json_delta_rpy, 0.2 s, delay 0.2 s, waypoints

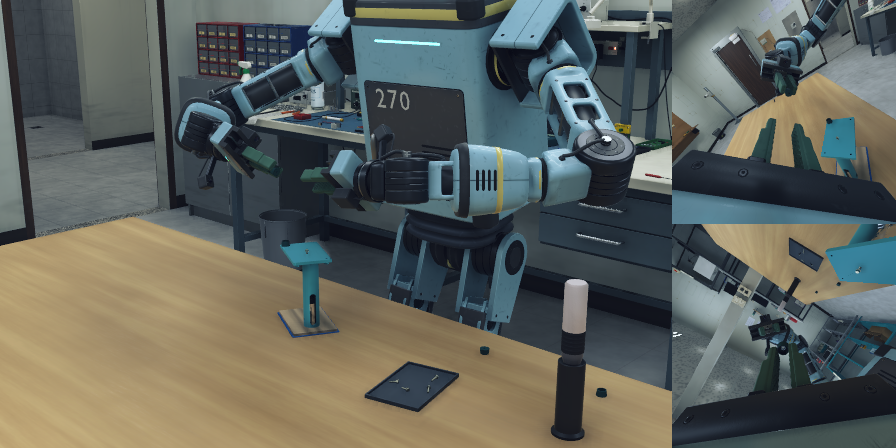R 422 -51 309, -3 98 -20, -70 -17 -69, 14. L 442 85 306, 3 -99 -15, -71 8 -70, 24. Base. Camera 1469 1200 650, -67 -69 -27, -72 70 -1

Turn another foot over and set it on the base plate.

{"right": {"position": {"x": -39.3, "y": -3.4, "z": -27.3}, "rotation": {"roll": -25.1, "pitch": -0.5, "yaw": 4.7}, "grip": 0.00}, "left": {"position": {"x": -15.7, "y": 66.3, "z": -21.2}, "rotation": {"roll": 25.9, "pitch": 0.9, "yaw": 4.1}}, "base": {"forward": -0.4, "left": 0.4, "turn_left": 0.0}}
